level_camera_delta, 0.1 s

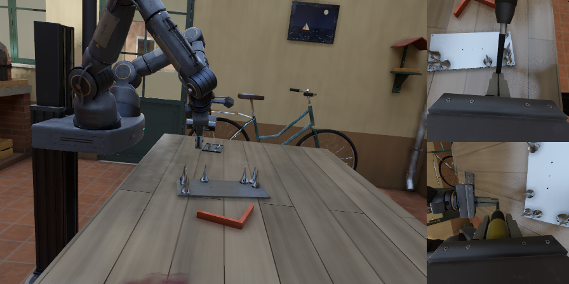R -30 204 1057, 0 70 71, 15 70 -69, 35. L -29 293 1160, -2 80 -60, -100 -1 2, 1. Base. Camera 415, 2 23 97, 100 -9 0

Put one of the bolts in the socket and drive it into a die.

R500500501500500500466 L500500499499500500515
